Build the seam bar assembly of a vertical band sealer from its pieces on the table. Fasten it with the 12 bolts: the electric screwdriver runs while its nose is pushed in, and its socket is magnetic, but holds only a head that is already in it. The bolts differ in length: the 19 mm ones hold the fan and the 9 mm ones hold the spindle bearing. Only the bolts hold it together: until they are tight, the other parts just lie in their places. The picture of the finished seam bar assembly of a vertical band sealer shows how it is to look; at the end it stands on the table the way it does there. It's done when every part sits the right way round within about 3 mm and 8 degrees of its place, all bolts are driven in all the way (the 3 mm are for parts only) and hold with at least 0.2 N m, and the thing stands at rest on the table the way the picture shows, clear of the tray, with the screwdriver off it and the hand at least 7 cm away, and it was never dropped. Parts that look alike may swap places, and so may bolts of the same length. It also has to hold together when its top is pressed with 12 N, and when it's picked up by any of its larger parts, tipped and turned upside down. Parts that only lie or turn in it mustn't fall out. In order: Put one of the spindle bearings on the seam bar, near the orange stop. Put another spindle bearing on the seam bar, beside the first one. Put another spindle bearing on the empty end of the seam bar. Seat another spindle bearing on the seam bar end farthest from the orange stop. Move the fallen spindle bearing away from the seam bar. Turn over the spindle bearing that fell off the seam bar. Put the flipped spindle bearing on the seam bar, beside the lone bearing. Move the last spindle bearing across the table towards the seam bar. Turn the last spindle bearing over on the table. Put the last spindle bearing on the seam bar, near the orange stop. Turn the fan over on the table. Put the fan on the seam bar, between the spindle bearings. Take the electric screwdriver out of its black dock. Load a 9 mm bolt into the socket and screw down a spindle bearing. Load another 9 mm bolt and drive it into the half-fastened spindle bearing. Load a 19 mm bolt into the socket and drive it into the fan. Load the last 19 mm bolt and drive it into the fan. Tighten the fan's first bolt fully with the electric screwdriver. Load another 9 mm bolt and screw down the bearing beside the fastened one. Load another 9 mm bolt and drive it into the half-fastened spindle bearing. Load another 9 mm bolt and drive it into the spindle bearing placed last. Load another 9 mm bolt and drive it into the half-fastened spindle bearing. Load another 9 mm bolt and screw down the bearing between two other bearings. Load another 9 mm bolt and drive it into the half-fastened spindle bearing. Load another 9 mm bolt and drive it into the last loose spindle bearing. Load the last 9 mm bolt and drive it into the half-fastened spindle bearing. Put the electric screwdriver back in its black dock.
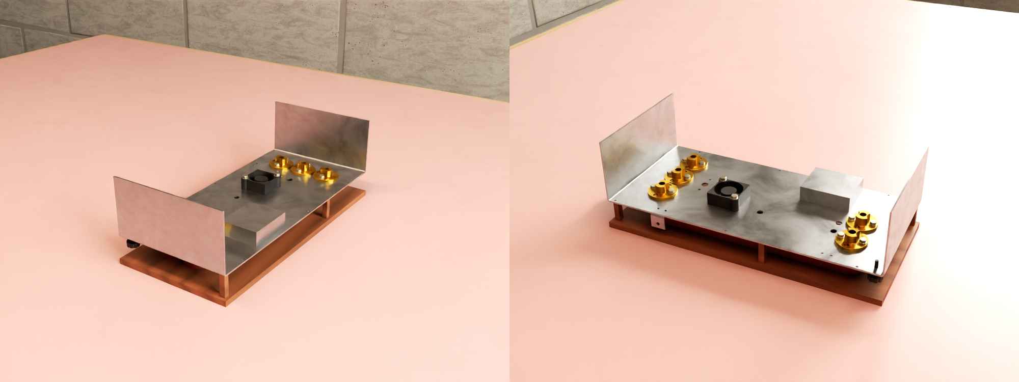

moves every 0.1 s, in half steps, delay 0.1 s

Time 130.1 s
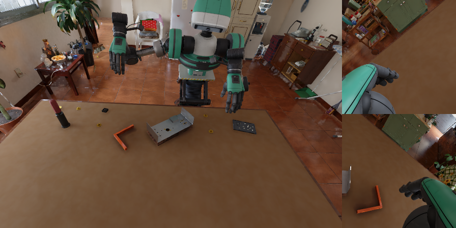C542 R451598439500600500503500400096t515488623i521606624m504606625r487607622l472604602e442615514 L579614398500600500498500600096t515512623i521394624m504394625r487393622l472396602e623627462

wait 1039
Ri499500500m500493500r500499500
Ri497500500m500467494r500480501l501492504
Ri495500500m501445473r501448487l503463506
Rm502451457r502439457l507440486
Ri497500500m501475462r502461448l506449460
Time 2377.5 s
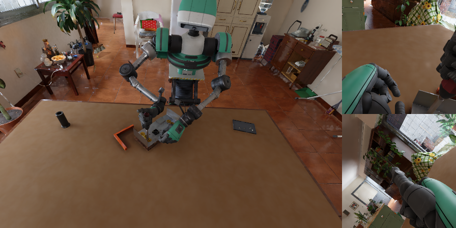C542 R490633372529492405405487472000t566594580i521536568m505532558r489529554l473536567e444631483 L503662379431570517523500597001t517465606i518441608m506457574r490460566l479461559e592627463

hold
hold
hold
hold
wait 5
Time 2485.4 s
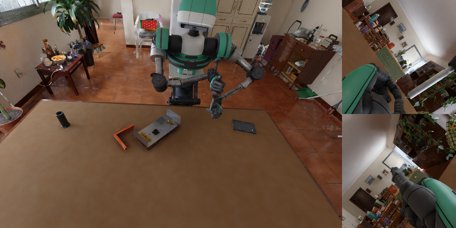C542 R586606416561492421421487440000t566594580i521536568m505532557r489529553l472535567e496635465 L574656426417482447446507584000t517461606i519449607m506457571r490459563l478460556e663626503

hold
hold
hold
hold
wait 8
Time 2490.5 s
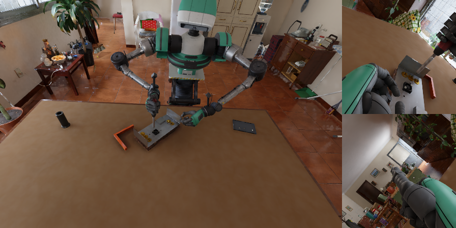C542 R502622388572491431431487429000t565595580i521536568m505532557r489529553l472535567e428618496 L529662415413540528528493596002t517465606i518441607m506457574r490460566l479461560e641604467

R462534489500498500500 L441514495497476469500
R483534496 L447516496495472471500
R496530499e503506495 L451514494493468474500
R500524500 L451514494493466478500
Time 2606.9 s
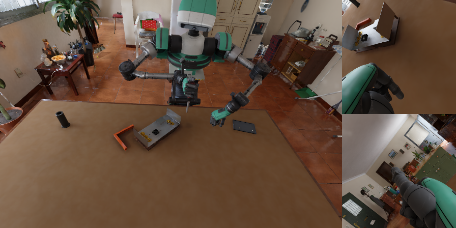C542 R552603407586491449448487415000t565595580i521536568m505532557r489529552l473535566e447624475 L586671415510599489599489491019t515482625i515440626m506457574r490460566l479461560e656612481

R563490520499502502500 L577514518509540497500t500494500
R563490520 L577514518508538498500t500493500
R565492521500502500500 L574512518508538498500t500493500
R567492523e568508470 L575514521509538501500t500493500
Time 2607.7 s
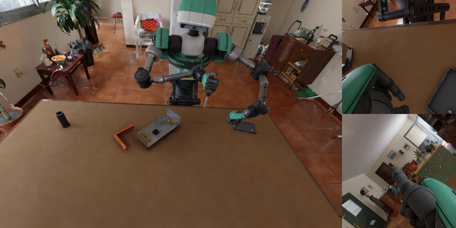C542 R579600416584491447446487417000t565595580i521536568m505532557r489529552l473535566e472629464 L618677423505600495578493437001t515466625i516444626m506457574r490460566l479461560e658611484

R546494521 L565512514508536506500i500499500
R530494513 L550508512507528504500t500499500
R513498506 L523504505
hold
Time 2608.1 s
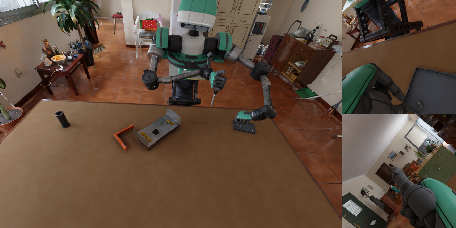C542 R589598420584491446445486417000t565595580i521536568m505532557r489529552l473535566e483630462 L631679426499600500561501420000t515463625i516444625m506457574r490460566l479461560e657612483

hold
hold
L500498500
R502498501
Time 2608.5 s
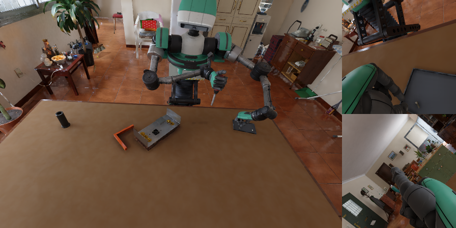C542 R589599420584491446445486418000t565595580i521536568m505532557r489529552l473535566e483630462 L631679427499600501559501419000t515463624i516443626m506457574r490460566l479461560e657612483

hold
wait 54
Li500501500
L502508501t500495500i501505500
L505522503
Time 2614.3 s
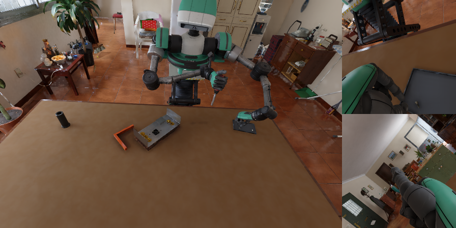C542 R589598420584491446445486417000t565595580i521536568m505532557r489529552l473535566e483630462 L631679426500600501559501420000t515463624i516443626m506457574r490460566l479461560e657612483

L505528503t500495500i501505499
L502524501t500496498i500506498m500500499r500500499l500500499
L500518500t500496498m500500497r500500498l500500498
L500512500r500500497l500500497
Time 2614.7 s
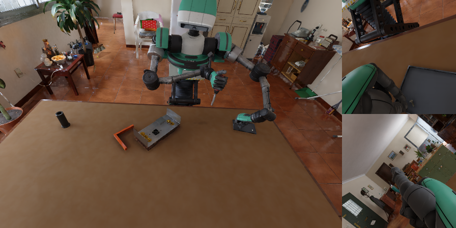C542 R589599420584491446445486417000t565595580i521536568m505532557r489529552l473535566e483630462 L632684427500600501559501420000t515459625i517447626m506457574r490460565l479461559e656613482

L500508500m500500497
L498504499m500500498r500499498l500499498
L500502500
L502500501m500500499
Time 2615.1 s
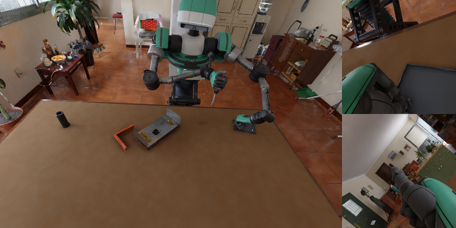C542 R589598420584491446445486417000t565595580i521536568m505532557r489529552l473535566e483630462 L632686427500600501559501420000t515459624i516448626m506456570r490459562l479461556e655614482

L503500502
L503500502
L503500502500508500500
L504500505500518500500
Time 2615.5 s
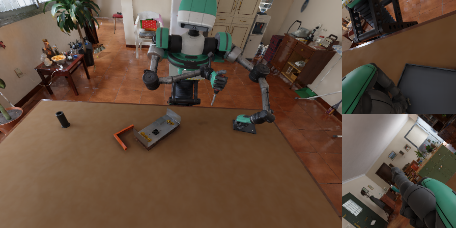C542 R589598420584491446445486417000t565595580i521536568m505532557r489529552l473535566e483630462 L632686427500600500559501420000t515459624i516448626m506456569r490459562l479460556e656614482

L503498507500528500500
L503498507500530500500
L504498505501532498500
L506500506501530498500
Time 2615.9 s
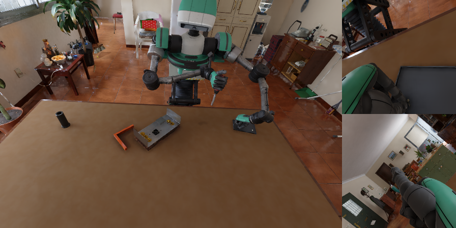C542 R589598420584491446445486417000t565595580i521536568m505532557r489529552l473535566e483630462 L633686428499600500546501411000t515459624i516448626m506456569r490459562l479460556e655614481

L507500504500530500500e497492493
Re499494497 L505500503498530499500
L502494501500524500500
L499488502500512500500
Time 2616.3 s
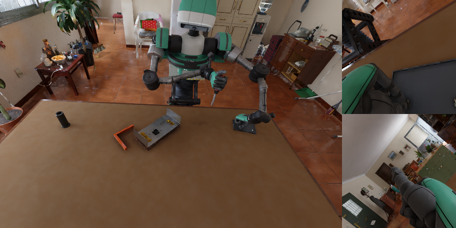C542 R589599420584491446445486417000t565595580i521536568m505532557r489529552l473535566e483630462 L634686429500600500526500403000t515459624i517448626m506456569r490459562l479460556e654613480

R499500502502500501500 L499482502
L502478501
L497474498t500497499i500503499
R500498500 L491472496t500499500i500500499m500500502r500500502l500500501
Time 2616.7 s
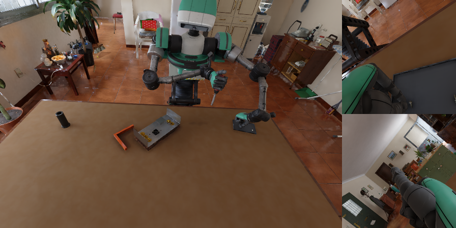C542 R589598420584491446445487417000t565595580i521536568m505532557r489529552l473535566e483629462 L634683429500600500520500402000t515459624i517448626m506456569r490459562l479460556e654612480

L489476498t500502500i500497500m500500504r500501503l500500502
L494488498t500503500i499496500m500500504r500501503
Lm500500503l500500502
Lr500500502l500501502
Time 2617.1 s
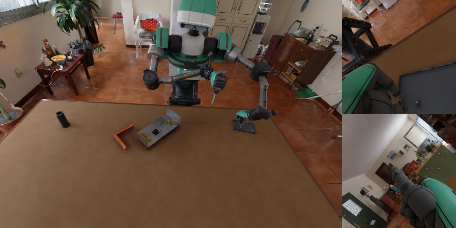C542 R589598420584491446445487417000t565595580i521536568m505532557r489529552l473535566e483629462 L633679428500600500521500402000t515461624i516445625m506457573r490460565l479460557e655611480

hold
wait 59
Lt500502501i500497501
Lt500513503i499484503
Lt500530503i498467502
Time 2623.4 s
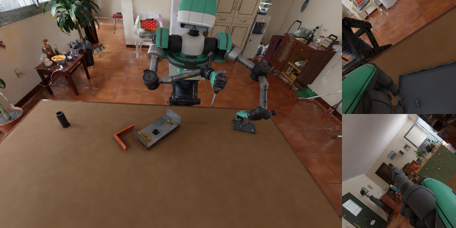C542 R589598420584491446445487417000t565595580i521536568m505532557r489529552l473535566e483629462 L633679428500600500521500402000t515463625i516443626m506457574r490460566l478461559e655611479

Lt500541499i499459498
Lt501535495i501469495
Li501484496
hold
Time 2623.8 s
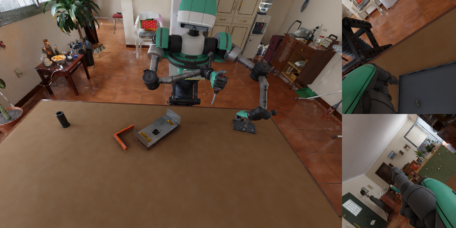C542 R589598420584491446445487417000t565595580i521536568m505532557r489529552l473535566e483629462 L633679428500600500521500402053t515499627i514405627m506456575r490460566l478461559e655611479

hold
hold
hold
hold
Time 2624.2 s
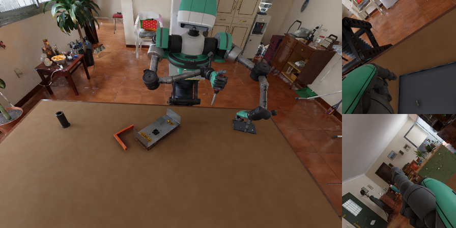C542 R589598420584491446445487417000t565595580i521536568m505532557r489529552l473535566e483629462 L633679428500600500521500402071t516512623i515395624m506456575r490460566l478461559e655611479

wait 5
L500498500501496498500t500489502i500504501
L501498498503482495500t500484502i500510502
L501498496503472492500t500484496i500512501
L501500496504466491500t500487490i500513495
L501498496504466491500t501488484i500511491
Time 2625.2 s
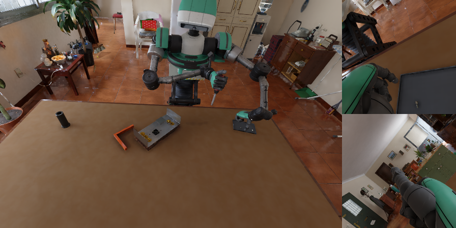C542 R589598420584491446445487417000t565595580i521536568m505532557r489529552l473535566e483629462 L633679428503600502531501405051t516497624i515405626m506456575r490460566l478461559e654611479

L501498496506466492500t500490487i500511484
L502498494504466491500t501489492i501511487
L502500494504466491500t500490497i501510492
L501498496504466491500t501488499i501510498
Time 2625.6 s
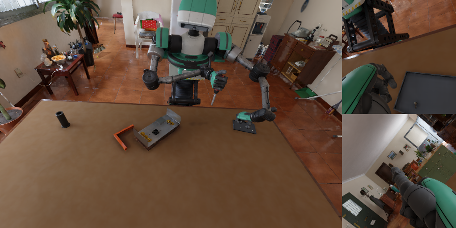C542 R589598420584491446445487417000t565595580i521536568m505532557r489529552l473535566e483629462 L634679427509599507552501415028t516482607i516422610m506456575r490460566l478461559e653612478

L502498497504466491500i502511500
L502498497503466492500i502511500e503494502
L502500494503466492500i500505500
L502500494504466491500t500498500
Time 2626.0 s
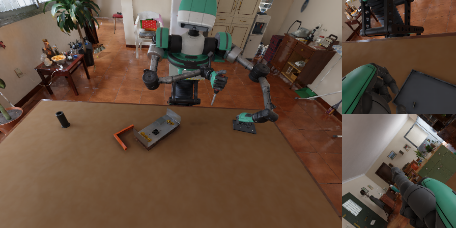C542 R589598420584491446445487417000t565595580i521536568m505532557r489529552l473535566e483629462 L634679426513598512571500430009t517470606i518436608m506456575r490460566l478461559e653612479

L501500496506466492500t500499498i501506497m500500498r500500498l501500499
L501500496504468491500t501492495i503514493m500500497r500500497l501500497
L502504497503472492500t502486493i504517491m500500497
L501514496502478494500t501489495i501509496m500500497r500500497l500500497
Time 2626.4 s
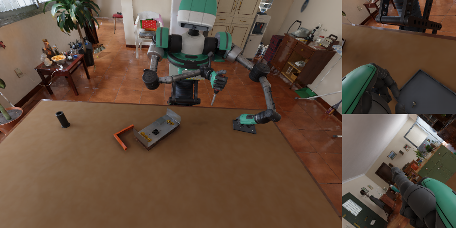C542 R589598420584491446445487417000t565595580i521536568m505532557r489529552l473535566e483629462 L635679425515597519586497448001t518467604i519444604m506457573r491460565l479461558e654612479

L501526496t499504503i498490506m500500502r499500502l500500502
L498530499m500500502
L500520500t499506504m500500502r500500502l500500503
Lm500500502r500500501
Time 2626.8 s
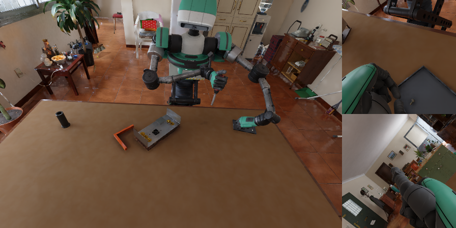C542 R589598420584491446445486417000t565595580i521536568m505532557r489529552l473535566e483629462 L635683424516596522590495457000t518463604i519445606m506457572r490460564l479461557e653614479

Lt500501501
hold
hold
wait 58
L502508504
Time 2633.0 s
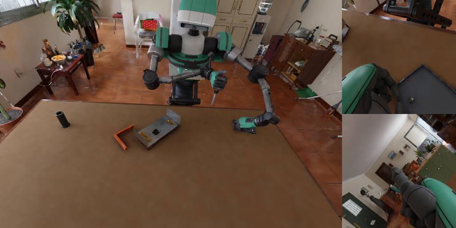C542 R589598420584491446445487417000t565595580i521536568m505532557r489529552l473535566e483629462 L635684424516596521590495457004t517467606i518440608m506457574r490460566l479461559e652614479

L503520509
L505524511
L505520511
L506514509
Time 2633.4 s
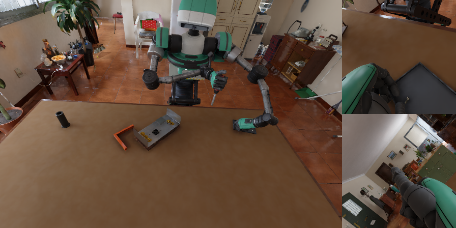C542 R589598420584491446445487417000t565595580i521536568m505532557r489529552l473535566e483629462 L636688425516596521590495457004t517467606i518440608m506457574r490460566l479461559e653615479

L505512511
L503508507
L501506503
L500504500
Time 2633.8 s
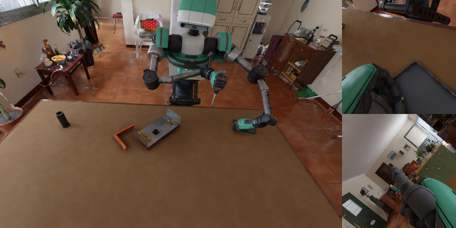C542 R589598420584491446445487417000t565595580i521536568m505532557r489529552l473535566e483629462 L636690427516596521590495457004t517467606i518440608m506457574r490460566l479461559e653616481

L500504500
hold
L500502500
hold
hold
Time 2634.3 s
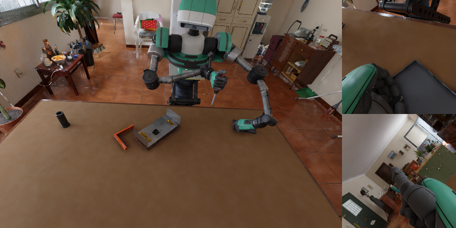C542 R589598420584491446445486417000t565595580i521536568m505532557r489529552l473535566e483629462 L636691427516596521590495457003t517467606i518440607m506457574r490460566l479461559e653617480

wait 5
Li499499501
L502502501
L504504501
L507504500
L508504498
L507504500500500500500
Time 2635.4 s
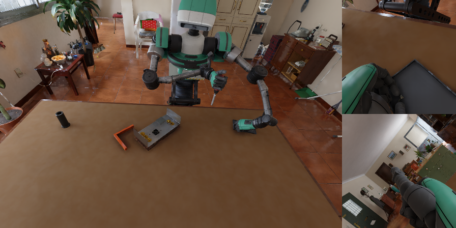C542 R589598420584491446445487417000t565595580i521536568m505532557r489529552l473535566e483629462 L637691427515597521590495457004t517467606i518439608m506457574r490460566l479461559e653617480

hold
hold
hold
Lt500495500i500505501
hold
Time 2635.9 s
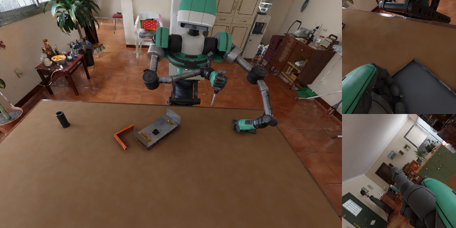C542 R589598420584491446445487417000t565595580i521536568m505532557r489529552l473535566e483629462 L637691427515597521590495457004t517467606i518439608m506457574r490460566l479461559e652617480

Li500505500
Li500505500
Li500505500
Lt500499500i500504500
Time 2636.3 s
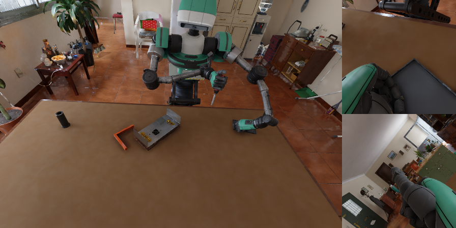C542 R589598420584491446445487417000t565595580i521536568m505532557r489529552l473535566e483629462 L637691427515597521590495457000t517462606i519445607m506457574r490460566l479461559e652617480

Lt500497500
Lt500500499i500501500
Lt500499499i500501499m500500497r500500498l500500498
Li500502499r500500497
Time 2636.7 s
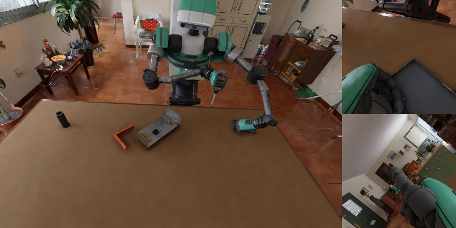C542 R589598420584491446445487417000t565595580i521536568m505532557r489529552l473535566e483629462 L638691427515597521590495457000t517461606i519448608m506457574r490460566l479461559e653617480

Lm500500497r500500497l500500497
Lm500500497r500500497
Lr500499498l500499498
Lm500500498
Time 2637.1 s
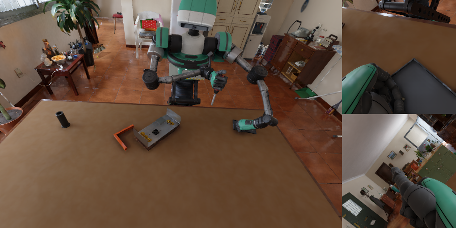C542 R589598420584491446445487417000t565595580i521536568m505532557r489529552l473535566e483629462 L638691427515597521590495457000t517461606i519448607m507456570r490460562l478461556e653617480

L500500500
L500496500
L500490500
L502486501t500499500i500501500m500500501r500500501l501500501
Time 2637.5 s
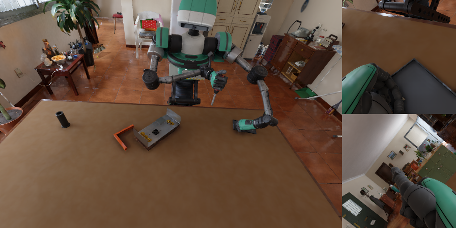C542 R589598420584491446445487417000t565595580i521536568m505532557r489529552l473535566e483629462 L638691427515597521590495457000t517461606i519448608m507456569r490459561l478460555e653617480

L501482503m500500502
L499480502r500500501e511486502
L499484502l500501501
hold
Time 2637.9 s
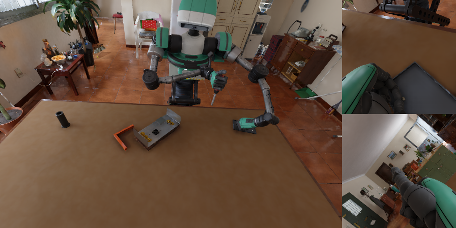C542 R589598420584491446445486417000t565595580i521536568m505532557r489529552l473535566e483629462 L638688427516597521590495457000t517461606i519448608m507457570r490459562l479460556e654615481

hold
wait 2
L500498500
Li500502499
hold
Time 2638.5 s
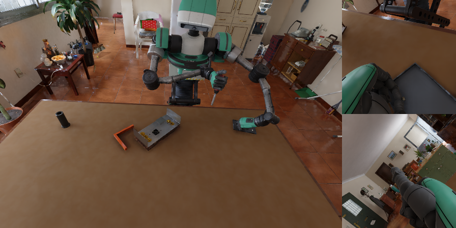C542 R589598420584491446445486417000t565595580i521536568m505532557r489529552l473535566e483629462 L638687427515597521590495457000t517461606i519448608m507457570r490459562l479461557e655614481

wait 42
L499496502
L493482500501496506500
L485466497501490513500
L471460497504484522500
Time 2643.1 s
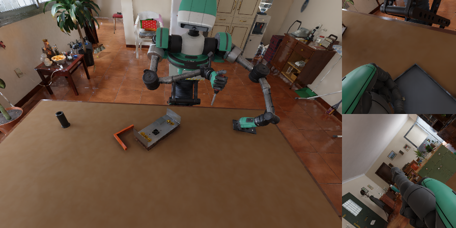C542 R589598420584491446445487417000t565595580i521536568m505532557r489529552l473535566e483629462 L637687427515597521590495457000t517461606i519448608m507457570r490459562l479461557e655614481

L461462498506478528500
L458468498508476532500
L461472498508474532500
L463476497511474531500
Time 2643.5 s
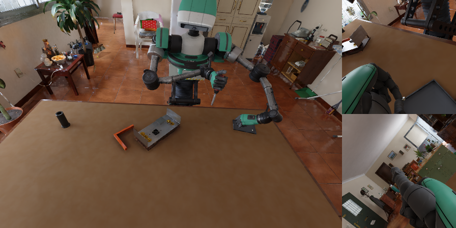C542 R589598420584491446445487417000t565595580i521536568m505532557r489529552l473535566e483629462 L630678426494597525594514470000t517461606i519448608m507457570r490459562l479461557e656614483

R499498502 L466478497514474529500
L467478500516474530500
L468478501516474530500
L468480501516474527500
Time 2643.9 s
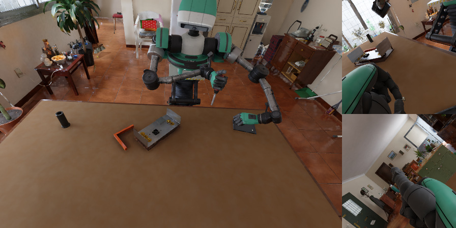C542 R589598420584491446445487417000t565595580i521536568m505532557r489529552l473535566e483629462 L622673426469590530593535490000t517461606i519448608m507457570r490459562l479461557e656617484

L470484502519474525500
L470486502522474524500
L471488500522474524500
L471486500521474526500e502528526
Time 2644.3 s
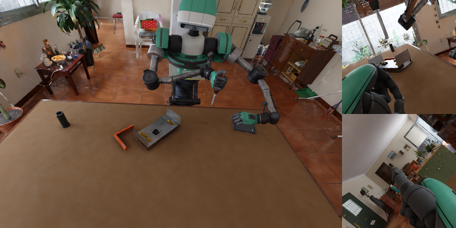C542 R589598420584491446445486417000t565595580i521536568m505532557r489529552l473535566e483629462 L616670426451580533586550509000t517461606i519448608m507457570r490459562l479461557e657620488

L470486502521476526500e501536532
L469488503522476524500e500540533
R499498502 L470492502523476523500e498540535
L473490501525476524500e497540537
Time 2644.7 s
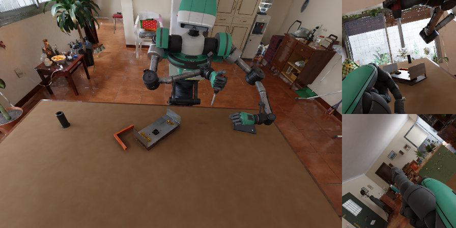C542 R589598420584491446445487417000t565595580i521536568m505532557r489529552l473535566e483629462 L608667426430563534572561534000t517461606i519448608m507457570r490459562l479461557e658627493

L473490501525476524500e495540540
L470490502525476524500e495540544
L469492503526476522500e491540547
L468494505526476522500e490542548
